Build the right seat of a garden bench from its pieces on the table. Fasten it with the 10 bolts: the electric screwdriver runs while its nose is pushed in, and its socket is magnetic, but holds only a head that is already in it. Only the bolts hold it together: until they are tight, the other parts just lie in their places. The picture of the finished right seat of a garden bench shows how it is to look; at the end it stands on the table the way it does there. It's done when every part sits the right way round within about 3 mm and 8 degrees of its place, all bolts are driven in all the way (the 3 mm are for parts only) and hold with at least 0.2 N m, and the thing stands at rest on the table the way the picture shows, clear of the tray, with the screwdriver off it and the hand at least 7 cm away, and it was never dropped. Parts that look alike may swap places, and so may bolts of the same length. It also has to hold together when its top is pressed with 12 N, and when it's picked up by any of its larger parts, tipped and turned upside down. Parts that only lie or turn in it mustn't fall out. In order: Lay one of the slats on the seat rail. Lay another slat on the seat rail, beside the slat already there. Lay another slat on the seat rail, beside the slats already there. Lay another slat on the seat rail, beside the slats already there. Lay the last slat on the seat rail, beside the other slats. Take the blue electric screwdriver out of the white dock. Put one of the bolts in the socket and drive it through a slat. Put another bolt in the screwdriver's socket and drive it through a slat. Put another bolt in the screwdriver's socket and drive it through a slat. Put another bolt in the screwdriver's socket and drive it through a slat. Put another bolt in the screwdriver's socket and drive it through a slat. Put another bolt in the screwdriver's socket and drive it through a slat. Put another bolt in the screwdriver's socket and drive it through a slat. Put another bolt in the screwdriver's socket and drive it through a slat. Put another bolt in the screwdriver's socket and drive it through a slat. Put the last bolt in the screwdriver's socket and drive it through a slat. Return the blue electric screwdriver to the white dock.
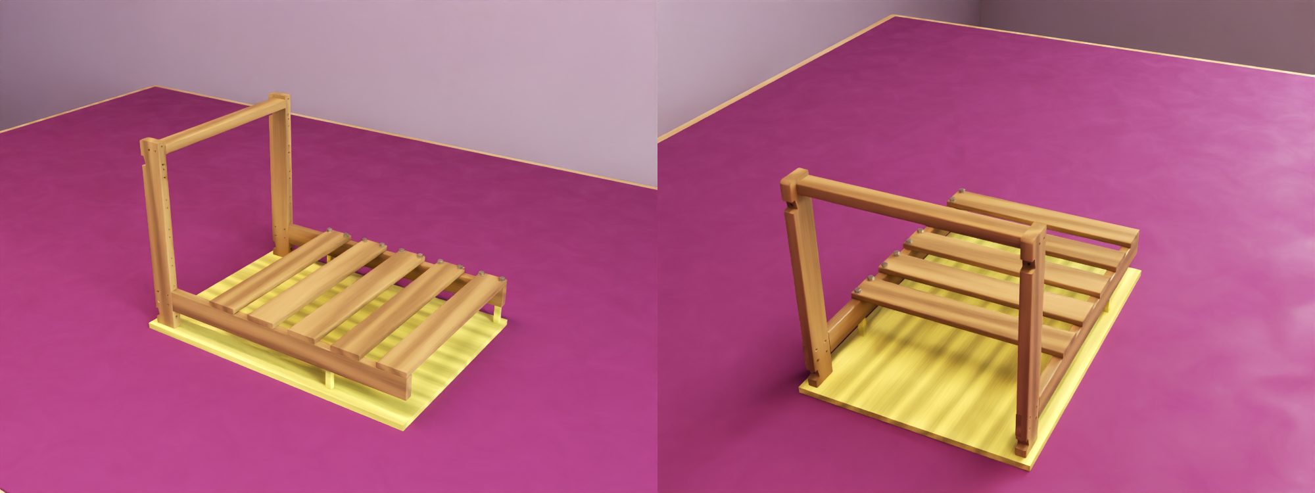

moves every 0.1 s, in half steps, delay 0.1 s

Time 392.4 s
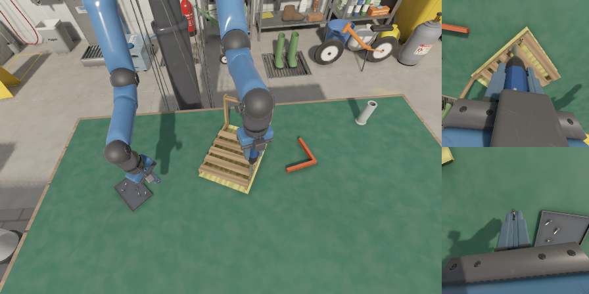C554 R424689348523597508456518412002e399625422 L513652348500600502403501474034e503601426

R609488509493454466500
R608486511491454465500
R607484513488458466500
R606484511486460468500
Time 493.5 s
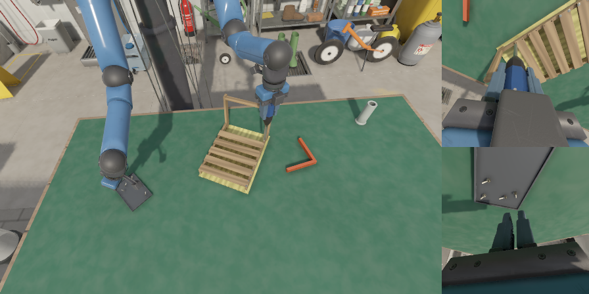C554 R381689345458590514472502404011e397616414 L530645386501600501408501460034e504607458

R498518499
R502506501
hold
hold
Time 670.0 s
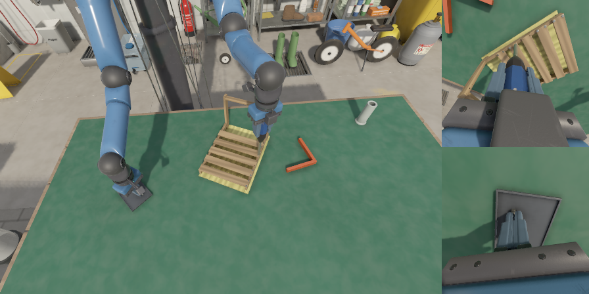C554 R401700340500600501455501411002e395617416 L523649370500600502409501459034e502596446

R499480502
hold
hold
hold
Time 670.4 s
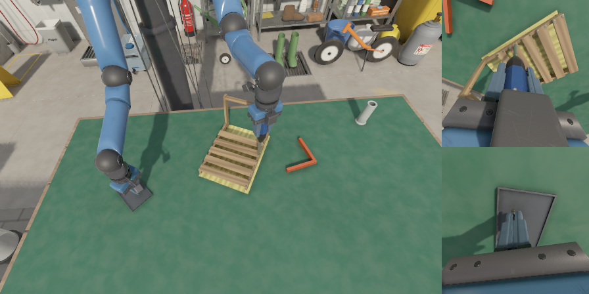C554 R401696340500600501455501411002e395618417 L523649370500600502409501459034e502596446

hold
hold
hold
hold
hold
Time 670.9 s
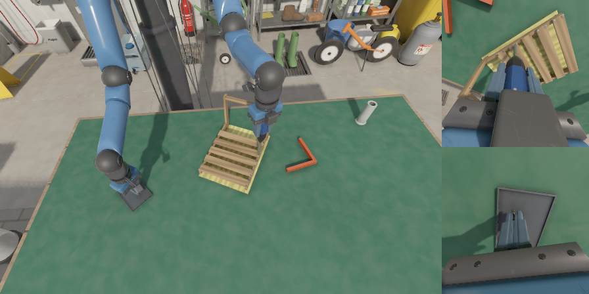C554 R401696340500600501455501411002e395618417 L523649370500600502409501459034e502596446

hold
hold
hold
hold
hold
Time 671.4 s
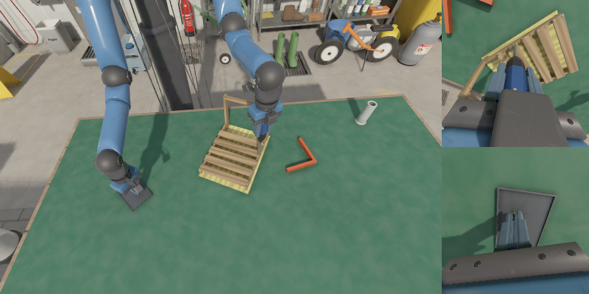C554 R401696340500600501455501411002e395618417 L523649370500600502409501459034e502596446

hold
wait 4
R500492500 L501498503
R502484501 L499502502
R510482504499498497500 L499506502
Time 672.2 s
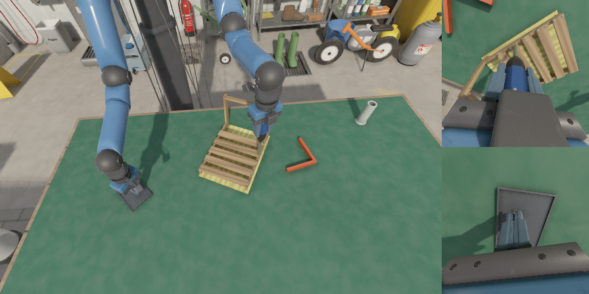C554 R401696339500600501455501411002e395618417 L523649370500600502409501459034e502596446

R522486506501496494500 L501508503
R544488506502494489500 L501508503
R567488506500490484500 L501510503
R588490509500486477500 L501512503
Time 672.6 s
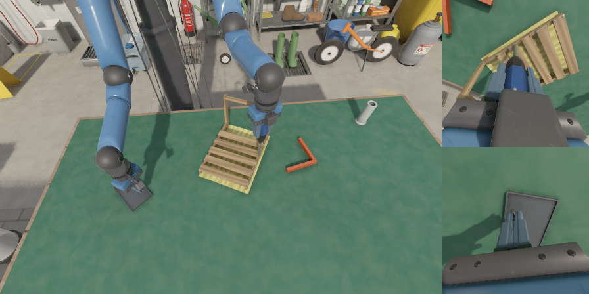C554 R406692341504600502458503410002e396618418 L523650370500600501409501459034e502596446

R600490512502482471500 L501512503
R605488513499480467500 L501512503
R608486512499478464500
R606486515498478461500 L500510504
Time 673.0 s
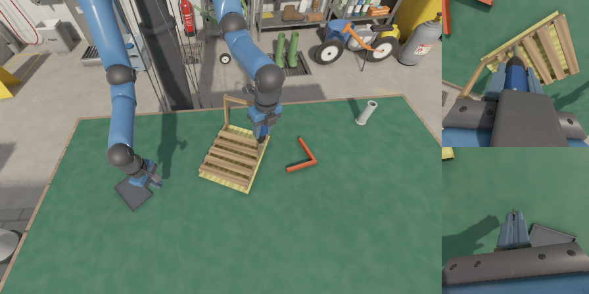C554 R427690343524597503471510405002e399619419 L523651370500600501409501459034e502596446

R604484514496478460500
R604484514493480461500 L501512503
R603486512491480462500
R601486510491482462500
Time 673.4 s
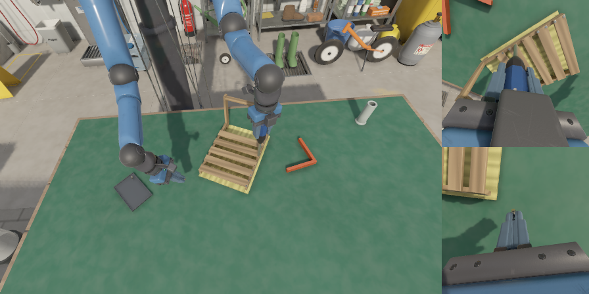C554 R450686346550586507491513401002e402618418 L522651370500600501409501459034e502596446

R602484509491484464500
R599482511490486466500
R590482513490488470500
R574488513493492477500
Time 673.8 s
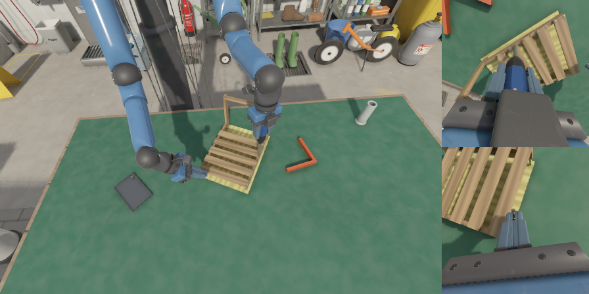C554 R472683349570571509506506400002e406616416 L523651370500600501409501459034e502596446

R557494507496494484500
R536504503496496491500
R520514503
R508518502
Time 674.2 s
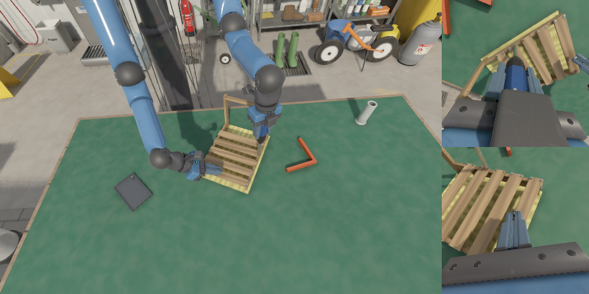C554 R485682351578562510512501401002e410614413 L523652370500600501409500459034e502596446

R502518501
R500512500 L499510502
hold
L501510503
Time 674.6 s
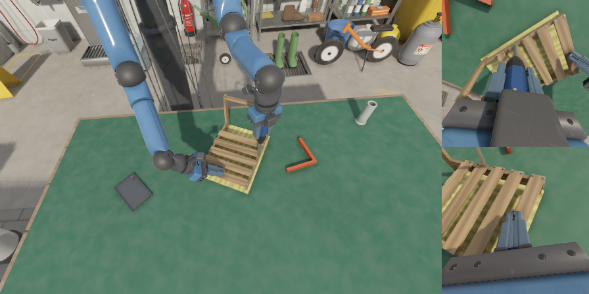C554 R486685351578561510512501401002e412613411 L522652370500600501409501459034e502596446

L501512503
hold
hold
hold
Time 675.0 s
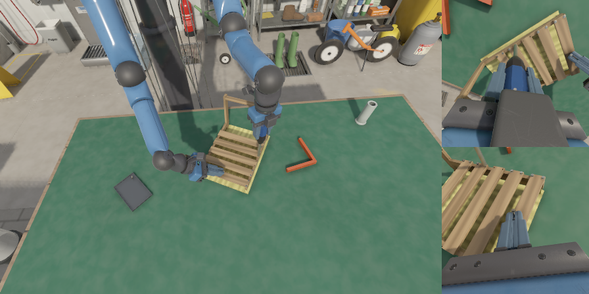C554 R486685351578561510512501401002e412613411 L523652370500600501409501459034e502596446

L501512503
hold
hold
hold
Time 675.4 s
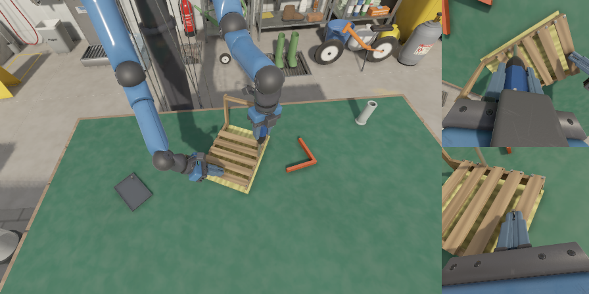C554 R486685351578561510512501401002e412613411 L523652370500600501409501459034e502596446

hold
L501512503
hold
hold
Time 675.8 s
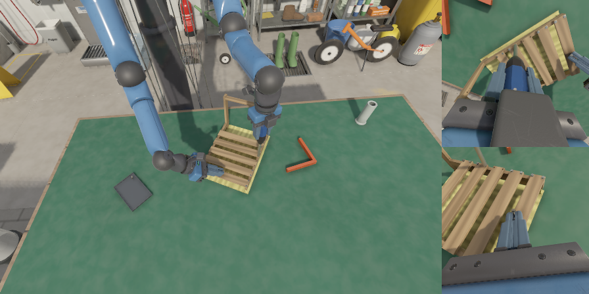C554 R486685351578561510512501401002e412613411 L523652370500600501409501459034e502596446

hold
hold
hold
hold
